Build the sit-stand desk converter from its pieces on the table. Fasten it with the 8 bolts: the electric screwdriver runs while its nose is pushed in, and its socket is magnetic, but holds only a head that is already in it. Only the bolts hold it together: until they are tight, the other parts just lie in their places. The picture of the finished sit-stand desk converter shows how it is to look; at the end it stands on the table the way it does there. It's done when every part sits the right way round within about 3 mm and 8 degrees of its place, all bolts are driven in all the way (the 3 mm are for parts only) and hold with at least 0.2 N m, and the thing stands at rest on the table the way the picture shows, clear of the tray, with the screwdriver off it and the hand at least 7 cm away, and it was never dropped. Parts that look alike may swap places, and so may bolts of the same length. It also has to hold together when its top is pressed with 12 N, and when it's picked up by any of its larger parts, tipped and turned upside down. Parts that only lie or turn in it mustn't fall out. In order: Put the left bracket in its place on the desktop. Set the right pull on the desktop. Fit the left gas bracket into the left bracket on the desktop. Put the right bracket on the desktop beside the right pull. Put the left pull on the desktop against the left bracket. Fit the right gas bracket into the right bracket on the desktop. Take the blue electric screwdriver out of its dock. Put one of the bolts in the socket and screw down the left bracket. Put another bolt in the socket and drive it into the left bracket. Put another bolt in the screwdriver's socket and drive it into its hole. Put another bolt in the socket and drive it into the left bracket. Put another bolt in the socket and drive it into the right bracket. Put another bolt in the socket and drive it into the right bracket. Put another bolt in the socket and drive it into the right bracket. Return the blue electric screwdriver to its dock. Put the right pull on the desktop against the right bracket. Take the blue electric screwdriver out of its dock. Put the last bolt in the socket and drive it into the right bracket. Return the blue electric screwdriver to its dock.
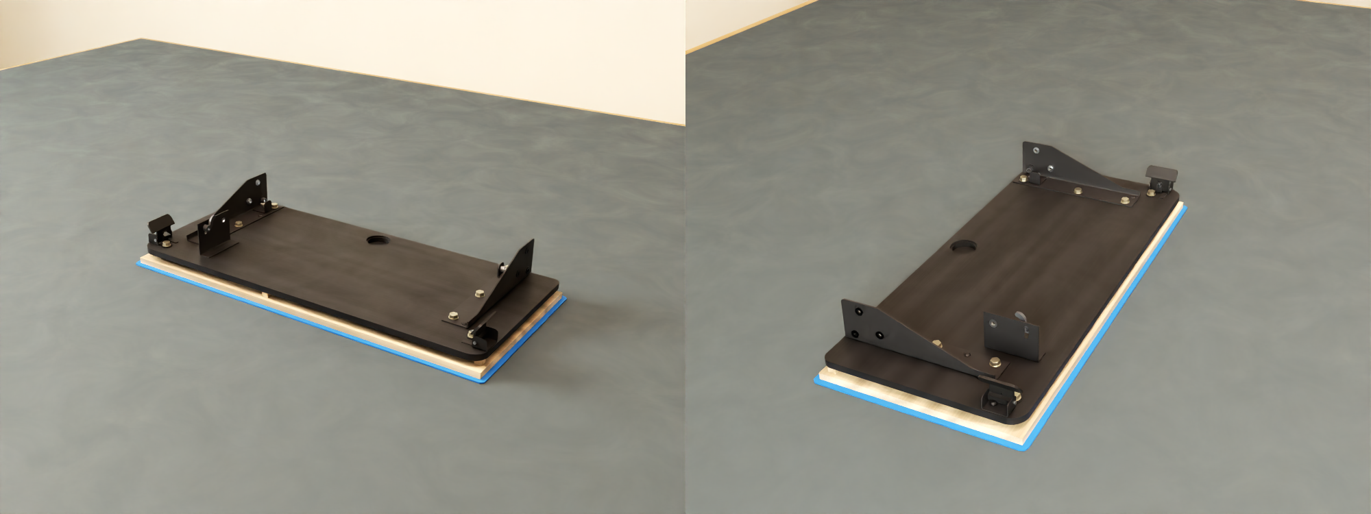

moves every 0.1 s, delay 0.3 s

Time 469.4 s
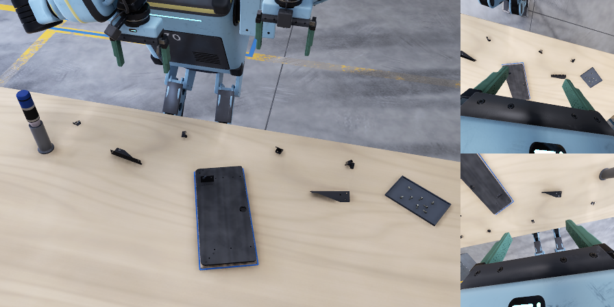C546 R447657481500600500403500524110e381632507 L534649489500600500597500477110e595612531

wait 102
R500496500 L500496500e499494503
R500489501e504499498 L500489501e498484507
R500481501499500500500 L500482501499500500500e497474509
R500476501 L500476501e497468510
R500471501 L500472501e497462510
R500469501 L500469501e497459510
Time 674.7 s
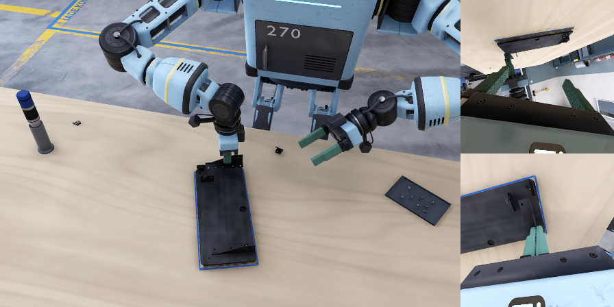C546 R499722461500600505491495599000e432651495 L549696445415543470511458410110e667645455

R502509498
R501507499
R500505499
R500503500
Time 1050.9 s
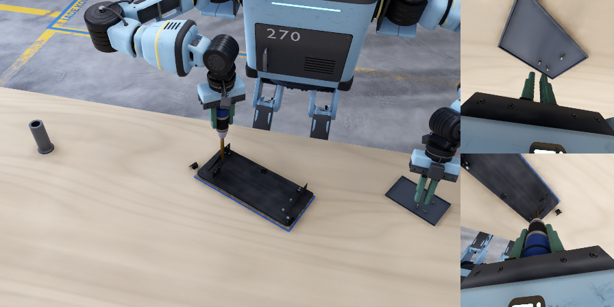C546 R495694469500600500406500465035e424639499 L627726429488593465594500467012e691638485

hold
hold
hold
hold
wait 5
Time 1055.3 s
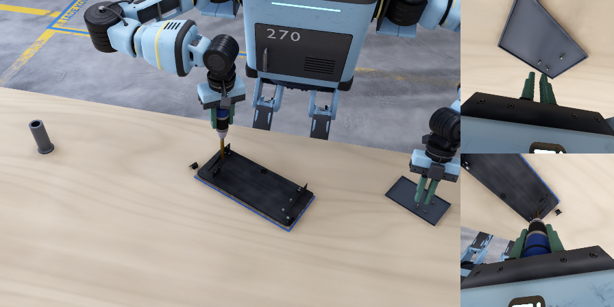C546 R495694469500600500406500465035e424639499 L627726429488593465594500467012e691638485

hold
hold
hold
hold
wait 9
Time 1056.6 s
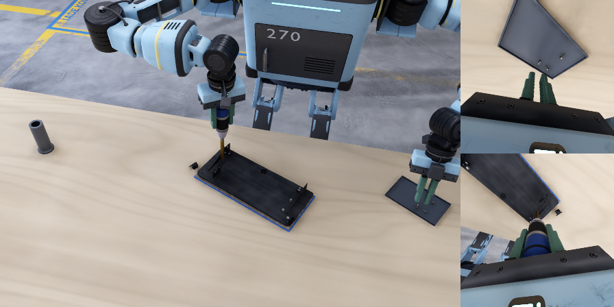C546 R495694469500600500406500465035e424639499 L627726429488593465594500467012e691638485

hold
hold
hold
hold
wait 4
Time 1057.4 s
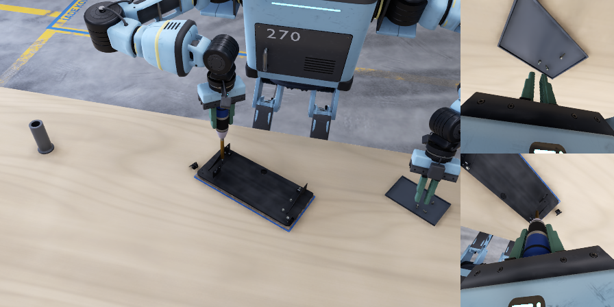C546 R495694469500600500406500465035e424639499 L627726429488593465594500467012e691638485

hold
hold
hold
hold
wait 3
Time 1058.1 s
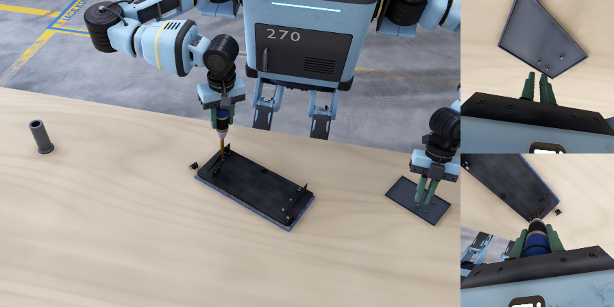C546 R495694469500600500406500465035e424639499 L627726429488593465594500467012e691638485

hold
hold
hold
hold
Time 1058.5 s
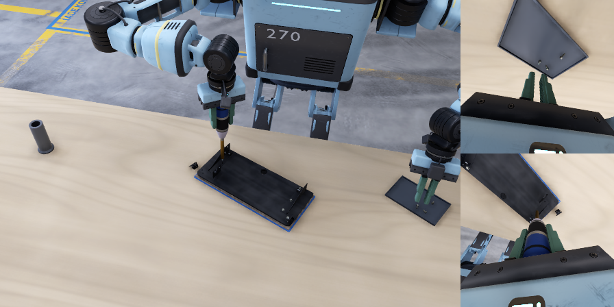C546 R495694469500600500406500465035e424639499 L627726429488593465594500467012e691638485

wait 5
R500500500
R500502500
R500504500
R500505500
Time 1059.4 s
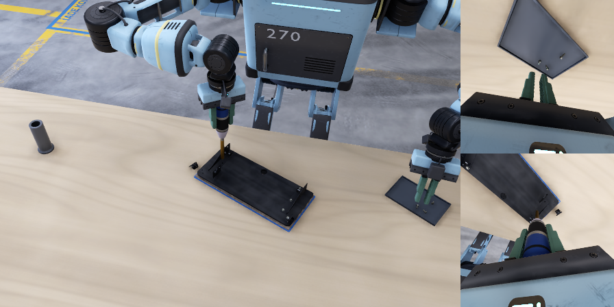C546 R495694469500600500406500465035e424639499 L627726429488593465594500467012e691638485

R500505500
R500504500
R501503500
hold
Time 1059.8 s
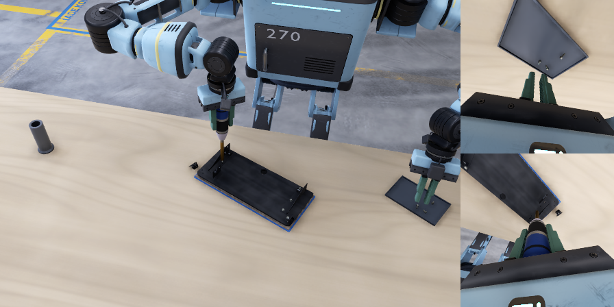C546 R495696469499600500406500465035e424640499 L627726429488593465594500467012e691638485

hold
hold
R500500501
hold
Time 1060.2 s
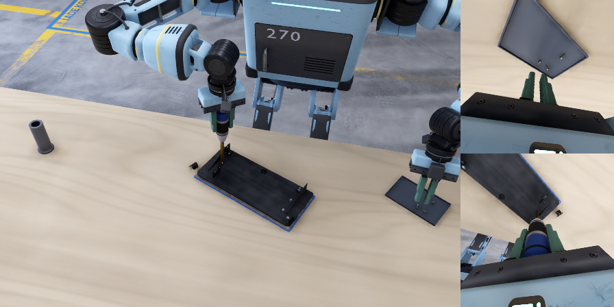C546 R495697469499600500406499465035e425641499 L627726429488593465594500467012e691638485

R500499501
hold
R499499500
R499499499
R499500498
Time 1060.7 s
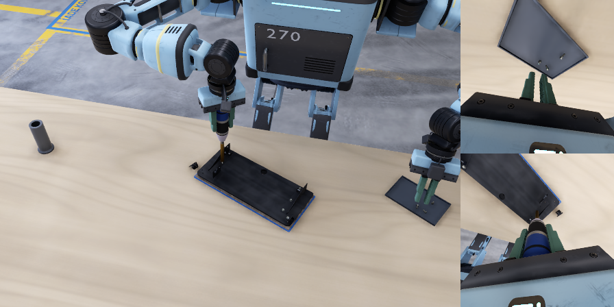C546 R495697470499600500406500465035e424641499 L627726429488593465594500467012e691638485

R500500498
R501500499
R502499500
R502499501
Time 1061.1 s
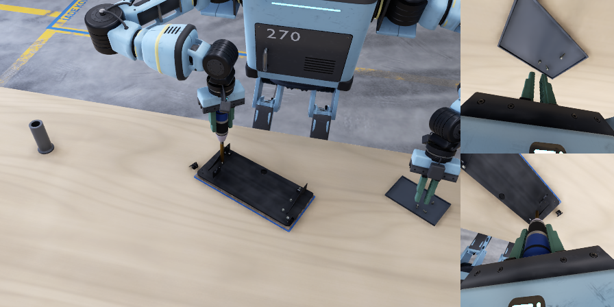C546 R495697469500600501406500465035e424641500 L627726429488593465594500467012e691638485

hold
R500500501
R499500502
R498500501
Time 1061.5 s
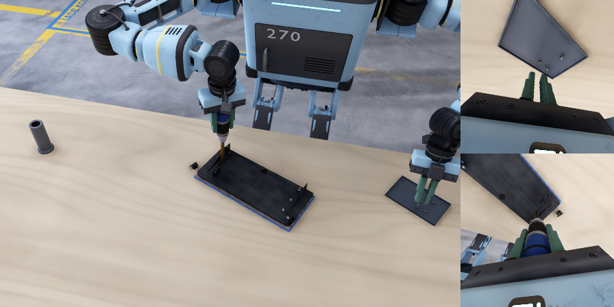C546 R496698469499600501406500465035e425641499 L627726429488593465594500467012e691638485

hold
R499500499
R500500499
hold
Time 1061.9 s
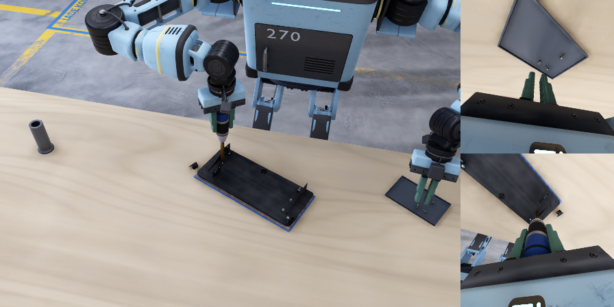C546 R495698470500600500406500465035e424641500 L627726429488593465594500467012e691638485

R501499500
hold
hold
hold
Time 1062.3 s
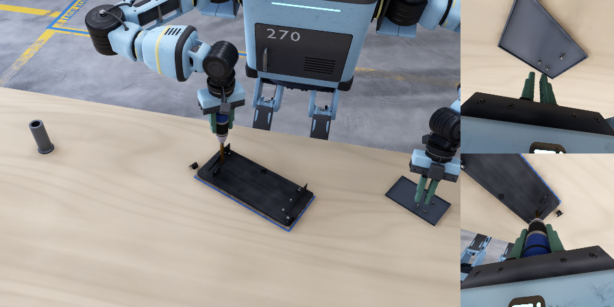C546 R495698469500600501406500465035e424641500 L627726429488593465594500467012e691638485

Re505540507
hold
R499501500
hold
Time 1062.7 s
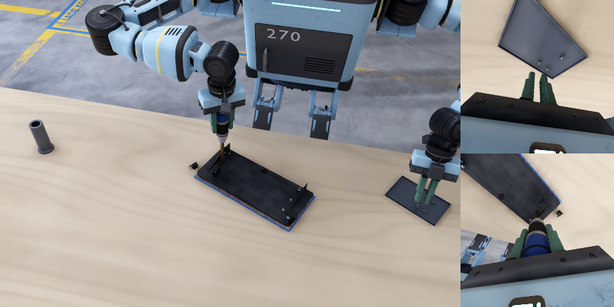C546 R495698469499600500406499465035e425641499 L627726429488593465594500467012e691638485

hold
hold
hold
hold
hold
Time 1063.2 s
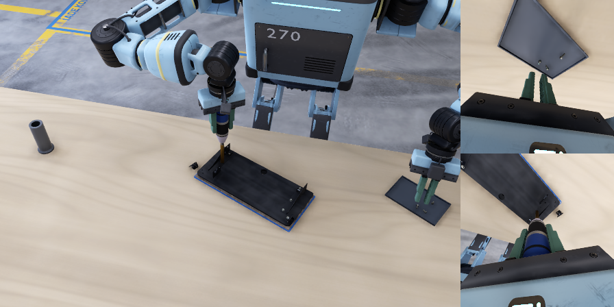C546 R495698469499600500406500465035e426652501 L627726429488593465594500467012e691638485

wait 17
R501500501
hold
R500499501
R499499500
hold
R499499499
R499500499
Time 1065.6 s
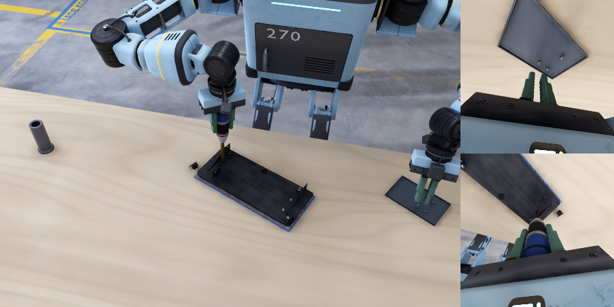C546 R495698470499600500406500465035e426652501 L627726429488593465594500467012e691638485

R500500499
R501500499
hold
R501500501
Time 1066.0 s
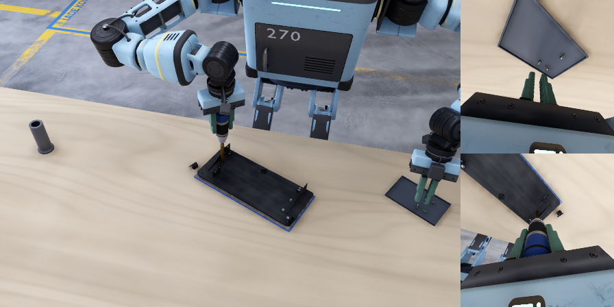C546 R495698469500600501406500465035e426652501 L627726429488593465594500467012e691638485

hold
R500499502
R499499501
hold
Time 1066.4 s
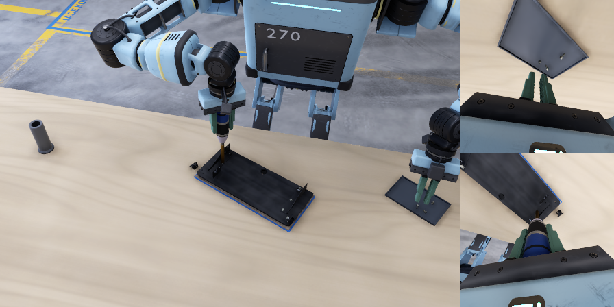C546 R495698469499600500406499465035e426652501 L627726429488593465594500467012e691638485

R499500500
R500500499
hold
hold
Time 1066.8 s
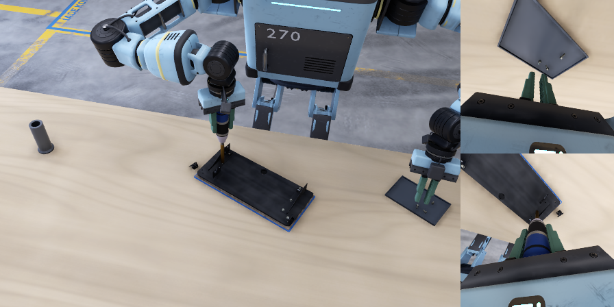C546 R495698470500600500406500465035e426652501 L627726429488593465594500467012e691638485

hold
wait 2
Re504517503
hold
hold
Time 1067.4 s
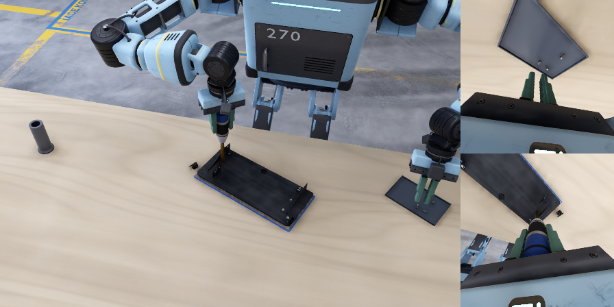C546 R495698469500600501406500465035e426652501 L627726429488593465594500467012e691638485

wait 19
R500501500
R500502500
R500503500
R500503500
R500503500
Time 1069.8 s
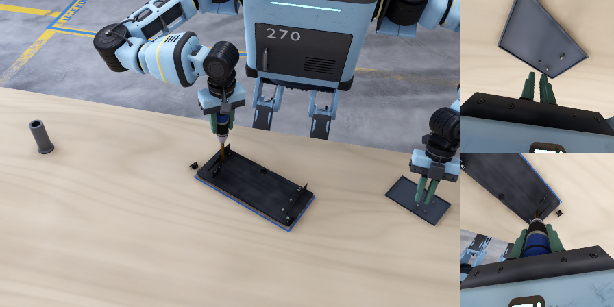C546 R495698469500600501406500465035e427656502 L627726429488593465594500467012e691638485

hold
R500503500
hold
hold
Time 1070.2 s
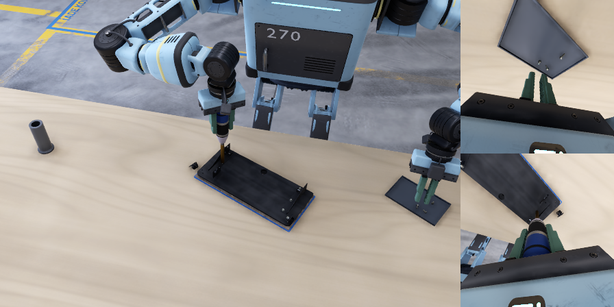C546 R495699469499600500406500465035e427656502 L627726429488593465594500467012e691638485

R500503500
hold
R500503500
hold
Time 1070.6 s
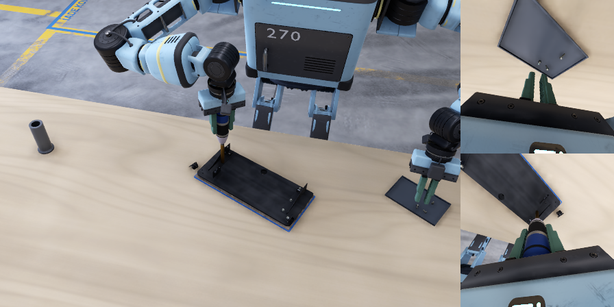C546 R495699469499600500406500465035e427656502 L627726429488593465594500467012e691638485

R499503500
hold
R500503500
R500503500
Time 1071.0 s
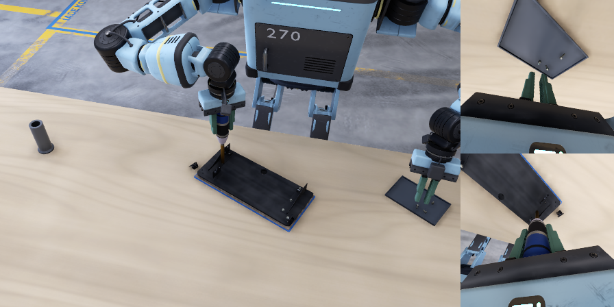C546 R495699469499600501406500465035e427656502 L627726429488593465594500467012e691638485

hold
R500503500
hold
R500503500
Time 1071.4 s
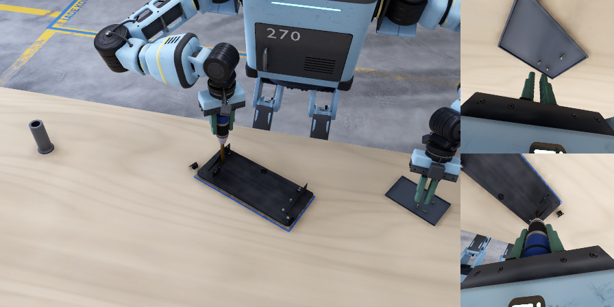C546 R495700469499600500406500465035e427657502 L627726429488593465594500467012e691638485

hold
R499503500
hold
R500503500
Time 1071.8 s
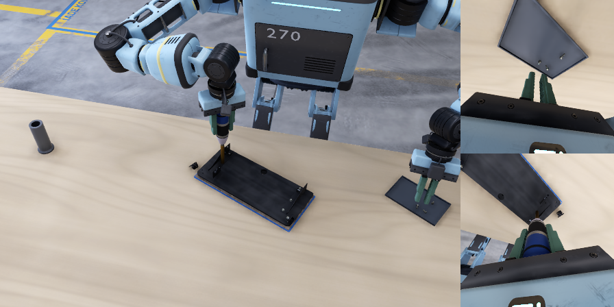C546 R495700469499600501406500465035e427657502 L627726429488593465594500467012e691638485

R500503500
hold
R500503500
hold
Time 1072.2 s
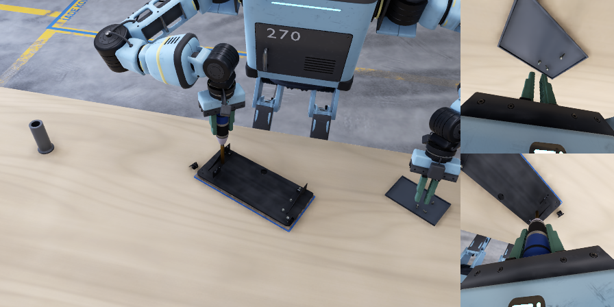C546 R495700469500600500406500465035e427657502 L627726429488593465594500467012e691638485

hold
hold
hold
Re502511503
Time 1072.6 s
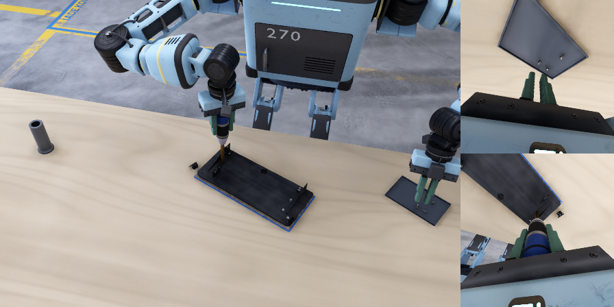C546 R495700469499600501407500464035e427657502 L627726429488593465594500467012e691638485

hold
hold
R499503500
hold
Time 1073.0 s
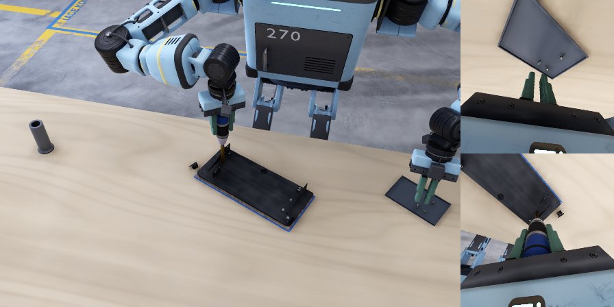C546 R495700469499600501406500465035e427658502 L627726429488593465594500467012e691638485

hold
hold
hold
hold
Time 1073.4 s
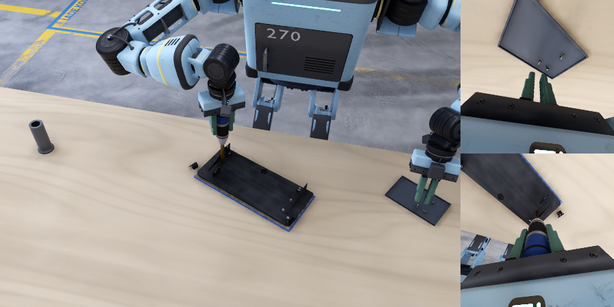C546 R495700469500600501406500465035e428659503 L627726429488593465594500467012e691638485

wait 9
R500503500
R500502500e499495499
R500501500e498491498
R500500500
R500499500e499495499
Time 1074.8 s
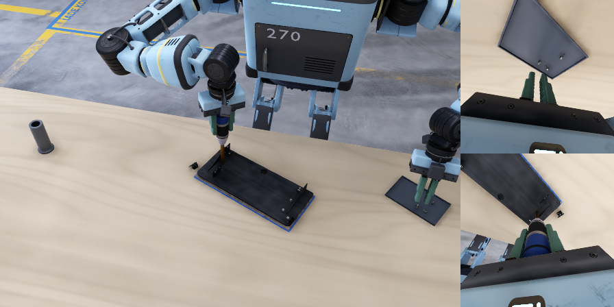C546 R495700469500600501406500465035e428659503 L627726429488593465594500467012e691638485

R500497500
R500496500
R500494500
R500493500
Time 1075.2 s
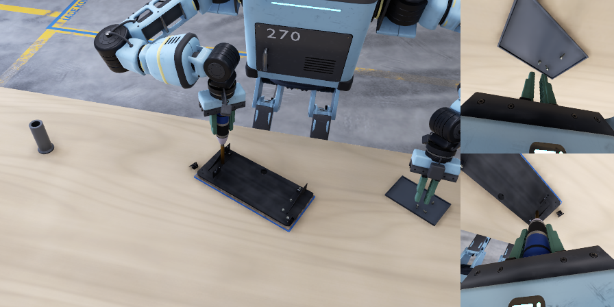C546 R495699469499600501406500465035e427656502 L627726429488593465594500467012e691638485

R500495500
R500497499
R500498499
R500498500
